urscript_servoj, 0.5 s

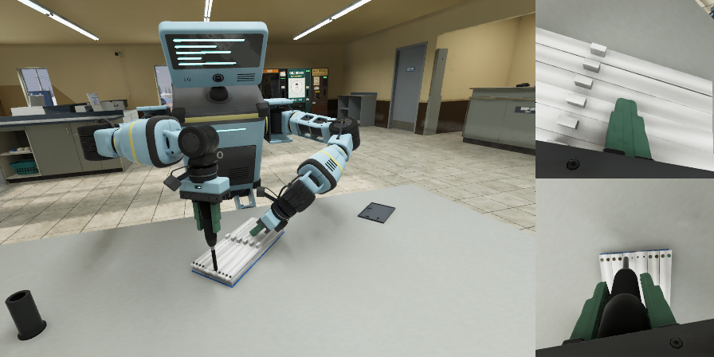R joints 123 20 -90 80 -91 91 96, 584 -93 164, 5 -2 -100, -58 -81 -2, 34. L joints 117 29 -113 89 -40 57 -95, 439 45 41, -45 -56 -69, -77 63 -1, 0. Torso joints 372. Base. Camera 1173 -84 474, -92 23 -32, 25 97 -4
servoj([2.1435, 0.3546, -1.5711, 1.3989, -1.5816, 1.5861, 1.6679]) # right
rq_move(176) # right
servoj([2.0336, 0.5141, -1.9786, 1.5615, -0.7029, 0.9999, -1.6629]) # left
rq_move(255) # left
set_torso([0.372])
set_base([0.000, 0.000, 0.0000])

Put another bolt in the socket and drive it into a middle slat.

servoj([2.1379, 0.3503, -1.5769, 1.3950, -1.5872, 1.5842, 1.6678]) # right
rq_move(254) # right
servoj([2.0322, 0.5125, -1.9805, 1.5592, -0.7050, 0.9991, -1.6627]) # left
